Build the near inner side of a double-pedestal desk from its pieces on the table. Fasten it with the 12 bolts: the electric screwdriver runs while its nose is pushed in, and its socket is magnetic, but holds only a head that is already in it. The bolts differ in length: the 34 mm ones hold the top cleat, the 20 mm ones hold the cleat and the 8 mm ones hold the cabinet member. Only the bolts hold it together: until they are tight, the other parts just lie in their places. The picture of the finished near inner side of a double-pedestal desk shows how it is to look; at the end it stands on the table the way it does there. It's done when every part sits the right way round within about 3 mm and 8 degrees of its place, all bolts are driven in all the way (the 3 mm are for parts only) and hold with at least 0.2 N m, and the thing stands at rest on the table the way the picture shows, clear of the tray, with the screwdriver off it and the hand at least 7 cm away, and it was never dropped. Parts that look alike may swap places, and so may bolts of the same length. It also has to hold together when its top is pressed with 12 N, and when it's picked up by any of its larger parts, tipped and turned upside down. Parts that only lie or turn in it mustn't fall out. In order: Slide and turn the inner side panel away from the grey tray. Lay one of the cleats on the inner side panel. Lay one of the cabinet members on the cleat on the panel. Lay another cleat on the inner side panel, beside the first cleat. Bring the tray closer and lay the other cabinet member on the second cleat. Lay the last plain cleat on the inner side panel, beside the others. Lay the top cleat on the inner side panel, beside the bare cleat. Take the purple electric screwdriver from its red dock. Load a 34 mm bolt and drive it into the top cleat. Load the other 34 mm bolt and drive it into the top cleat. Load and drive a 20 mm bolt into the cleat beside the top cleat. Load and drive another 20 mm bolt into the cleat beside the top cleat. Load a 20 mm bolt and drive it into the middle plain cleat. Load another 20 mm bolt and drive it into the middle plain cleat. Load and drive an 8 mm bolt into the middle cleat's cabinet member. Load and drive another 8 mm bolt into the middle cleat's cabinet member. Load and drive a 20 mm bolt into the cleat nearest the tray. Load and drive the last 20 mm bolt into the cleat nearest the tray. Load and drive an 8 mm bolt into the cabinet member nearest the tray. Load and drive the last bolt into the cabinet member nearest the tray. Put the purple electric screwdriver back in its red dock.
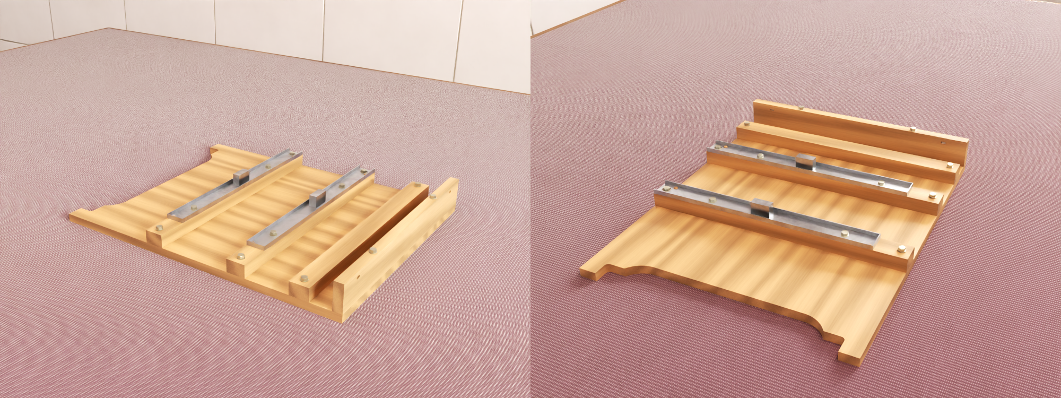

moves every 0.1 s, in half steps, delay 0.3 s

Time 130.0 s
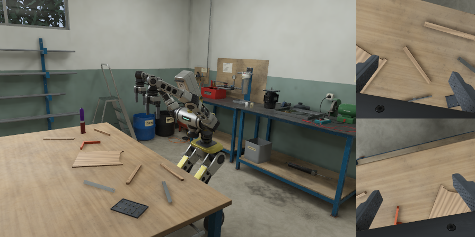C515 R428598735500600500558500419110e457565798 L461598632500600500558500419110e522576650

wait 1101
R500498500 L500498500
R500490500e500490500 L500490500e500490500
R500476500e500476500 L500476500e500476500
R500462500e500460500 L500462500e502460498
R500452500e500450500 L500452500e502450498
R500444500e500442502 L500444500e500440498
R500438500e498434502 L500436500e501434496
R500432500e497426503 L498432500e501426494
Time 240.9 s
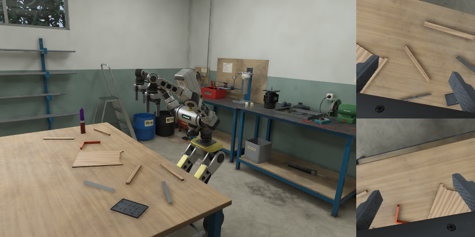C515 R428592735500600500558500419110e457557798 L461591632500600500558500419110e522569650

R500432500e492420506 L498430500e503420488
R500436500e492416508 L496434499e504418482
R498442498e492412510 L497438497e505418477
R498450498e492414510 L495448497e506422475
R498460500e493420513 L494458499e504430472
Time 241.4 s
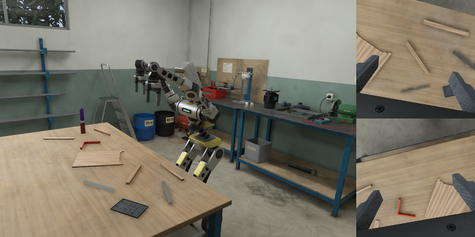C515 R428576736500600499558500419110e458546797 L462576632498600499558501419110e522557653

R500474500e493432513 L492472498e505444470
R500488498e493452513 L494486499e506460473
Re492472510 L497496497e505476479
R498502500
hold
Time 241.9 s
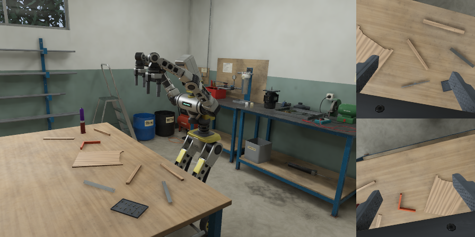C515 R428564736500600500558500419110e457532797 L461564632499600500558500419110e522543651

hold
hold
hold
hold
hold
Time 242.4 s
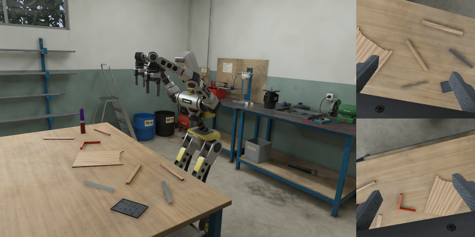C515 R428564735500600500558500419110e456530798 L461563632500600500558500419110e522542650

hold
R500498502500502500500
R496498509500504500500
R492498519498510502500
R490496528496516501500
R485496538496522501500
R484496546494526501500e514506538
R481498555492530500500
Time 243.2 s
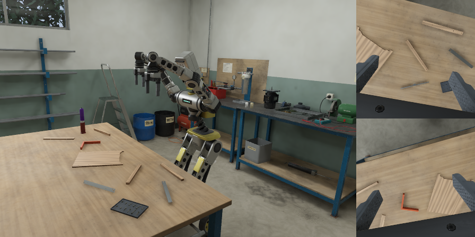C515 R427564739500600498552499415110e457531801 L461563632500600500558500419110e522542650

R482500562492534500500
R483506568490538498500e515522559
R484512572489540495500
R485518575487542495500e516536565
R486528573486544491500
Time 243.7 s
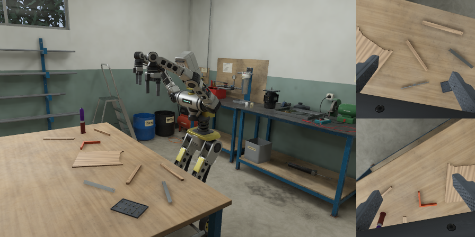C515 R422564754498600491526492404110e461535815 L461563632500600500558500419110e522542650

R491536568484544488500e514550565
R495544560483542484500
R499552549482540482500
R500562537482538478500e499574549
R503568521485536476500
